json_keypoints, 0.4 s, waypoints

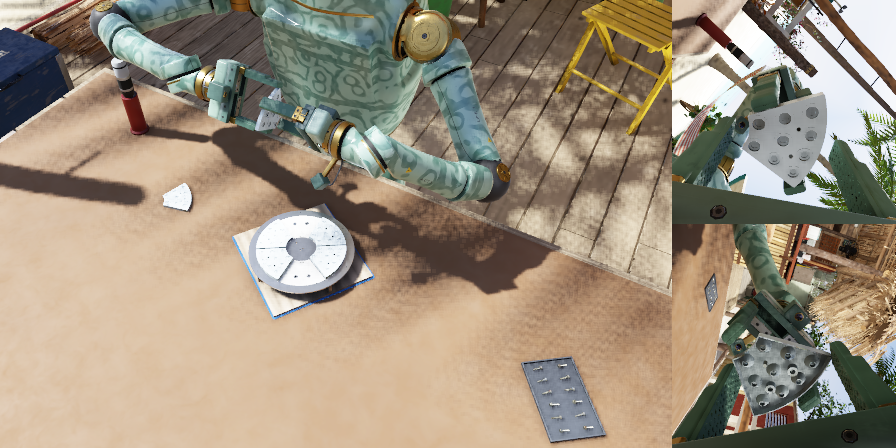R 443 62 296, 0 100 0, -50 0 86, 78. L 452 82 290, 0 -100 0, 50 0 86, 82. Base. Camera 1157 625 976, -57 -34 -75, -51 86 0
{"right": {"points": [442.6, -58.3, 295.5, 467.2, 61.7, 253.3, 418.3, 61.7, 337.7]}, "left": {"points": [452.3, 202.5, 290.3, 477.9, 82.4, 334.4, 426.5, 82.6, 245.8]}, "base": [0.0, 0.0, 0.000]}

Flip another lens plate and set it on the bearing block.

{"right": {"points": [442.6, -57.9, 296.0, 465.8, 62.0, 256.3, 419.7, 62.1, 335.6]}, "left": {"points": [451.4, 202.3, 290.1, 472.1, 82.4, 323.9, 432.7, 82.1, 256.1]}}
